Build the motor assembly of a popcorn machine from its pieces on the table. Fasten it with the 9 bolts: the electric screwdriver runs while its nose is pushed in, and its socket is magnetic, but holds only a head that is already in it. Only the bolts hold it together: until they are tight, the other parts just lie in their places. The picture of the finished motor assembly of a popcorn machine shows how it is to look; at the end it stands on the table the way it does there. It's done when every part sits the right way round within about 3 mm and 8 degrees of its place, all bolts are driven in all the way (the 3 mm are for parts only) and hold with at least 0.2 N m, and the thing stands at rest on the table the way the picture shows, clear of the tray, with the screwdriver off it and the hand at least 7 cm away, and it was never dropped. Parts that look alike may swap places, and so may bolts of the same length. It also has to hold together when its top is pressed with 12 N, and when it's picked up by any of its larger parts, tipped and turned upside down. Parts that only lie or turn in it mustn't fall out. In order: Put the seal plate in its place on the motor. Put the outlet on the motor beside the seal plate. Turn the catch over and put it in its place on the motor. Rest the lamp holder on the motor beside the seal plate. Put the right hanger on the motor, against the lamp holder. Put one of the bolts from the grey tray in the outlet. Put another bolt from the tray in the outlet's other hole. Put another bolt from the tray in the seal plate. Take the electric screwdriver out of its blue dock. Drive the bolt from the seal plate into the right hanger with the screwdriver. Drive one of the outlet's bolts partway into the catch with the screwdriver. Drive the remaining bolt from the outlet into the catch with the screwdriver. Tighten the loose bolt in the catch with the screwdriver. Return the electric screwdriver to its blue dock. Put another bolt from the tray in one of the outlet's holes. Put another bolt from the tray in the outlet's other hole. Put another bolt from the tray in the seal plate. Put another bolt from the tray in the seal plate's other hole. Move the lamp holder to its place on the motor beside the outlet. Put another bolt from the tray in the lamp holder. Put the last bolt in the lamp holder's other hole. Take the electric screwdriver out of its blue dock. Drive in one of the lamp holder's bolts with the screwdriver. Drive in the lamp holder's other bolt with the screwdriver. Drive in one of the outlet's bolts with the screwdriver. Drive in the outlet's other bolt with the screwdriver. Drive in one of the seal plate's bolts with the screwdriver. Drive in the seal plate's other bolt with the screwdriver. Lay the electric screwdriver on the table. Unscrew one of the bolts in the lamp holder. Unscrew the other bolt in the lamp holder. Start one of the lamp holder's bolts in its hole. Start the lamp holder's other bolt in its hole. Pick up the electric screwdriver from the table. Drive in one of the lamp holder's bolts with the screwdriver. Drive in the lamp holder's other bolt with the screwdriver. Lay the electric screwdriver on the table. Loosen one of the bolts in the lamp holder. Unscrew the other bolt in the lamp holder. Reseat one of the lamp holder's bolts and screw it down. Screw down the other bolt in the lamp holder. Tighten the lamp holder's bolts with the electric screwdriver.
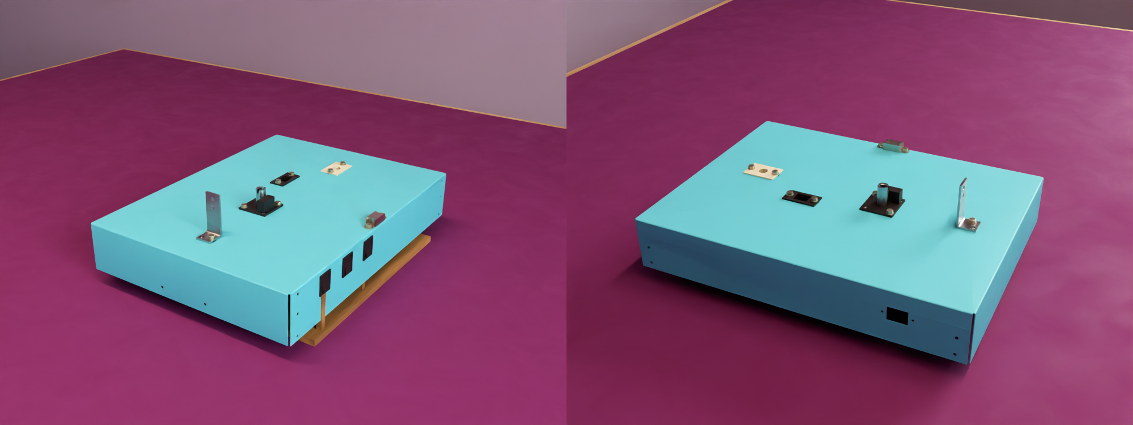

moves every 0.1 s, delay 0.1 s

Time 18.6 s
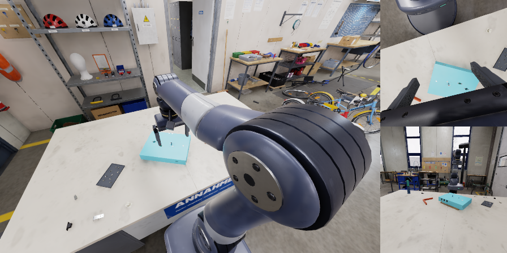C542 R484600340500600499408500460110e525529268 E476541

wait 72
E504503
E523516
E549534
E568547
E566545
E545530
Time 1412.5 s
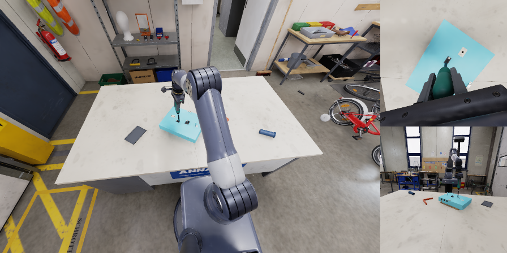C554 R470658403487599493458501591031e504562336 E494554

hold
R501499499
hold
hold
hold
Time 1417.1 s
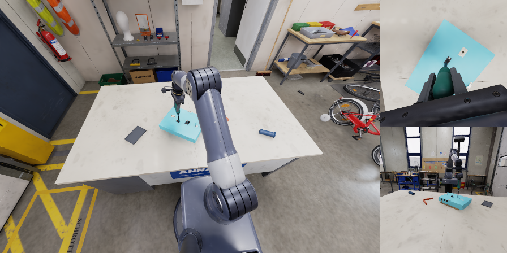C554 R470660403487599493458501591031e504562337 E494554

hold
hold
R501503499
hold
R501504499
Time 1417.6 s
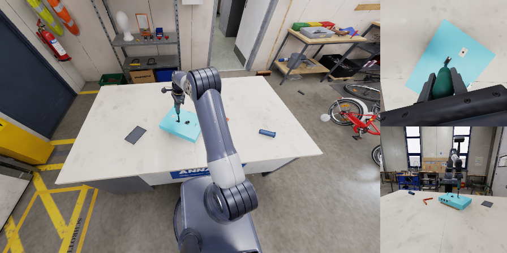C554 R470660403487599493458501591031e504562337 E494554

hold
hold
hold
hold
hold
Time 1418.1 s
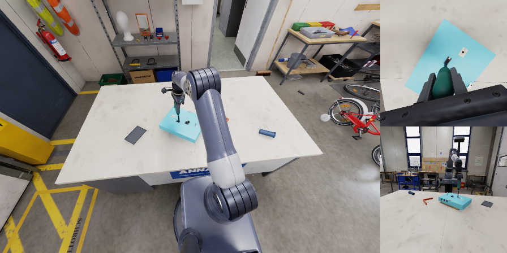C554 R470660403487599493458501591031e504563337 E494554

hold
hold
hold
hold
R501504499
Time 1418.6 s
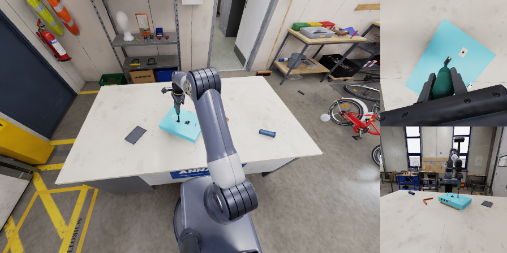C554 R470660403487599493458501591031e504563337 E494554

hold
R501503499
hold
hold
hold
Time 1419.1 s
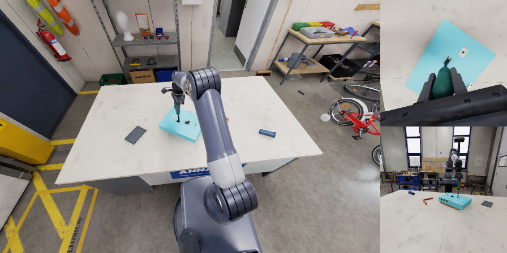C554 R470660403487599493458501591031e504563337 E494554

hold
R501504499
hold
R501503499
hold
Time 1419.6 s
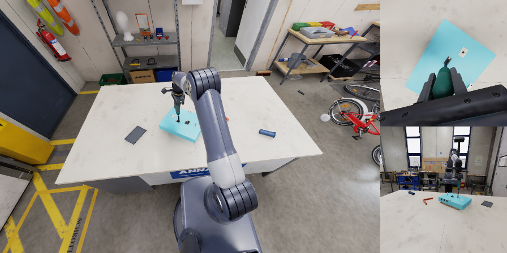C554 R470660403487599493458501591031e504563337 E494554

hold
hold
hold
R501503499
hold
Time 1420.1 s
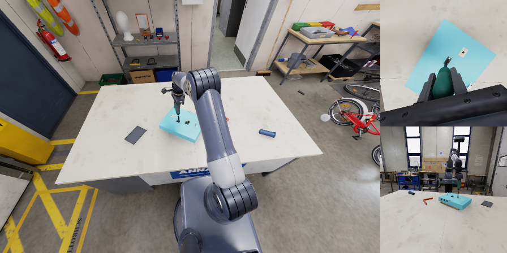C554 R470660403487599493458501591031e504563337 E494554

R501504499
hold
R501503499
hold
hold
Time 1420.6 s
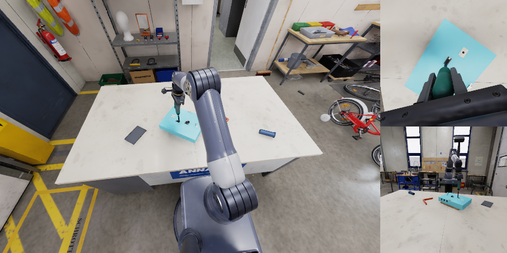C554 R470661403487599493458501591031e504563337 E494554

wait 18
R501502499
R501498498
R501493498
R501488498
R503482499
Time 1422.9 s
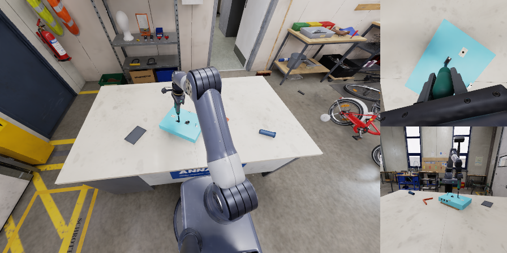C554 R470659403487599493458501591031e504561336 E494554

R506482500
R507487500
R505493500
hold
hold
